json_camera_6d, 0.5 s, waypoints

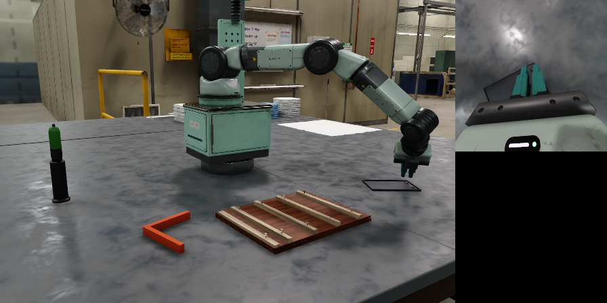R 571 65 1184, 22 61 76, 94 8 -33, 11. Camera 371, 0 -97 -22
{"arm": {"position": [0.571, 0.065, 1.184], "rotation": [0.267, -0.785, 0.559, 0.939, 0.082, -0.334], "gripper": 0.011}}

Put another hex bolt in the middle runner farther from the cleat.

{"arm": {"position": [0.577, 0.077, 1.189], "rotation": [0.260, -0.797, 0.546, 0.941, 0.082, -0.328], "gripper": 0.011}}
